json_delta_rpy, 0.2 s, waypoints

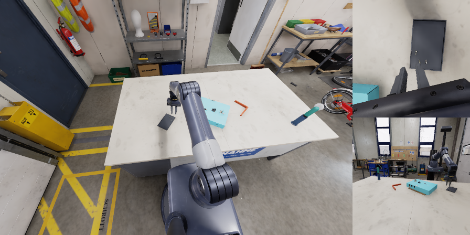R 622 103 77, -31 7 -95, 24 97 -1, 21. Base. Head -6 54. Camera 15 146 842, 58 -6 -81, -10 -99 0

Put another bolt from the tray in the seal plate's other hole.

{"arm": {"position": {"x": 1.1, "y": 18.7, "z": -23.0}, "rotation": {"roll": 0.6, "pitch": 1.5, "yaw": 1.0}}}
